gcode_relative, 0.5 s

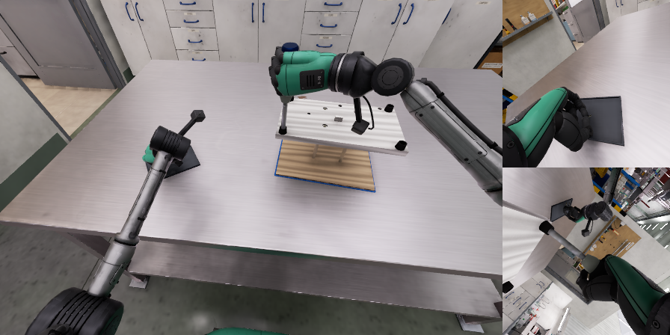R 623 8 284, 91 41 -9, -42 89 -17, 0, tips 35 64 103, 20 39 67, 5 37 67, -9 33 62, -22 32 59. L 567 298 18, 23 -2 -97, -44 -89 -9, 0, tips 18 -41 105, 19 -54 107, 7 -45 63, -10 -43 56, -22 -42 51. Base. Head 7 39. Camera 157 9 491, 65 9 -75, 11 -99 -2

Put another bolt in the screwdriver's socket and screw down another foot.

T2 G91 G1 X2.0 Y-0.8 Z-3.8 A-2.3 B1.8 C19.7 S0.0
